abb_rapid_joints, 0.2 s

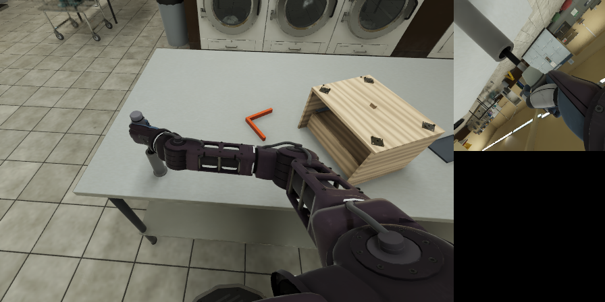R joints 48 27 -68 95 -18 -40 -19, 635 -22 196, 96 -27 -10, 25 96 -14, 0, tips 30 53 86, 16 30 59, 4 28 58, -8 25 55, -18 25 53. Torso joints 677. Base. Head -26 51. Camera 120 -35 632, 56 -27 -78, -44 -90 0
MoveAbsJ [48.1,27.3,-67.9,95.1,-18.2,-39.6,-18.7], vmax, fine, tool0;
g_MoveTo 0.0;
Set_thumb [29.5,53.2,86.2];
Set_index [16.5,29.9,58.8];
Set_middle [4.3,28.5,58.5];
Set_ring [-7.6,25.5,55.1];
Set_little [-18.0,24.6,53.4];
Set_torso [677.3];
Set_base [0.0,0.0,0.0];
Set_head [-25.8,51.4];

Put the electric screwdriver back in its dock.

MoveAbsJ [47.5,27.0,-67.7,94.2,-19.0,-38.9,-18.3], vmax, fine, tool0;
Set_thumb [28.4,55.6,85.2];
Set_index [16.9,39.1,44.9];
Set_middle [3.8,37.6,49.6];
Set_ring [-9.1,36.1,47.1];
Set_little [-17.2,33.7,38.6];
Set_base [0.0,0.1,0.0];
Set_head [-25.7,51.4];
